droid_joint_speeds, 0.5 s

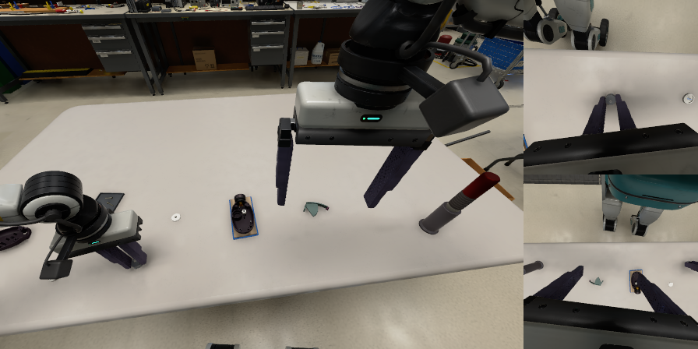R joints 110 31 -81 116 -66 99 -92, 337 -92 270, 0 0 -100, 0 100 0, 128. L joints 98 77 -120 130 -104 72 -106, 315 319 21, 0 0 -100, -33 95 0, 23. Torso joints 311. Base. Head 2 47. Camera 149 3 519, 68 2 -73, 3 -100 0

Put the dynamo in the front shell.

[0.00, 0.00, 0.00, 0.00, 0.00, 0.00, 0.00, 0.00, 0.10, -0.03, 0.13, 0.04, 0.17, 0.15, 0.19, 1.00, 0.000, 0.000, 0.000, 0.000, 0.00, 0.00]
